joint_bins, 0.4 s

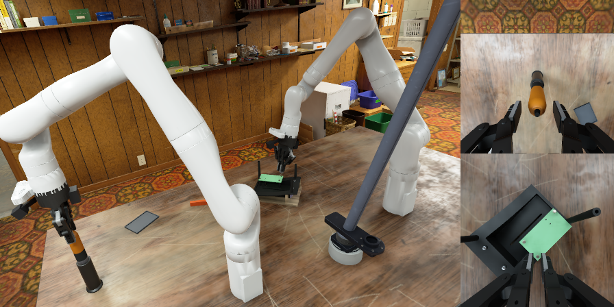R joints 10 32 -24 111 0 31 59, 420 -63 108, 0 26 -97, 100 -2 -1, 12. L joints -42 27 26 90 -12 66 160, 301 731 226, 0 0 -100, 100 0 0, 51. Camera -446 567 708, 82 -37 -44, -45 -89 -9

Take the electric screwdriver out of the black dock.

128 127 128 128 128 128 128 36 125 137 124 140 124 107 131 151
